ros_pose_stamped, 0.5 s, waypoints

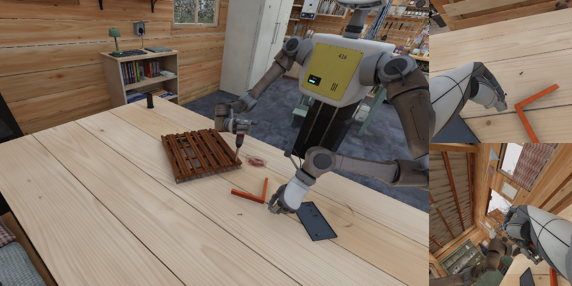R 565 39 244, -50 84 23, 84 40 36, 0, tips 25 82 120, 25 84 100, 6 44 76, -12 36 70. L 645 246 42, 4 -42 -91, -82 -53 21, 0, tips 19 -44 122, 20 -55 123, 7 -49 69, -11 -46 61. Base. Camera 1104 475 605, -50 -65 -57, -83 55 9
right_pose: {position: {x: 0.5646, y: 0.0389, z: 0.2444}, orientation: {x: -0.201, y: -0.587, z: -0.508, w: 0.597}}
right_gripper: {position: 0.0000}
right_thumb: {thumb_x: 0.0250, thumb_y: 0.0823, thumb_z: 0.1203}
right_index: {index_x: 0.0251, index_y: 0.0840, index_z: 0.1003}
right_middle: {middle_x: 0.0059, middle_y: 0.0439, middle_z: 0.0758}
right_ring: {ring_x: -0.0119, ring_y: 0.0365, ring_z: 0.0696}
left_pose: {position: {x: 0.6453, y: 0.2455, z: 0.0419}, orientation: {x: 0.867, y: -0.449, z: 0.116, w: 0.180}}
left_gripper: {position: 0.0000}
left_thumb: {thumb_x: 0.0186, thumb_y: -0.0441, thumb_z: 0.1223}
left_index: {index_x: 0.0198, index_y: -0.0555, index_z: 0.1234}
left_middle: {middle_x: 0.0073, middle_y: -0.0486, middle_z: 0.0689}
left_ring: {ring_x: -0.0107, ring_y: -0.0461, ring_z: 0.0608}
base: {forward: 0.0000, left: 0.0000, turn_left: 0.000}

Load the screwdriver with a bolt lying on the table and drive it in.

right_pose: {position: {x: 0.5642, y: 0.0386, z: 0.2477}, orientation: {x: -0.201, y: -0.590, z: -0.503, w: 0.598}}
right_gripper: {position: 0.0005}
right_thumb: {thumb_x: 0.0282, thumb_y: 0.0961, thumb_z: 0.1089}
right_index: {index_x: 0.0248, index_y: 0.0782, index_z: 0.0989}
right_middle: {middle_x: 0.0059, middle_y: 0.0450, middle_z: 0.0719}
right_ring: {ring_x: -0.0128, ring_y: 0.0391, ring_z: 0.0654}
left_pose: {position: {x: 0.6530, y: 0.2546, z: 0.0582}, orientation: {x: 0.862, y: -0.442, z: 0.155, w: 0.194}}
left_thumb: {thumb_x: 0.0186, thumb_y: -0.0472, thumb_z: 0.1213}
left_index: {index_x: 0.0209, index_y: -0.0498, index_z: 0.1202}
left_middle: {middle_x: 0.0072, middle_y: -0.0487, middle_z: 0.0689}
left_ring: {ring_x: -0.0106, ring_y: -0.0458, ring_z: 0.0611}
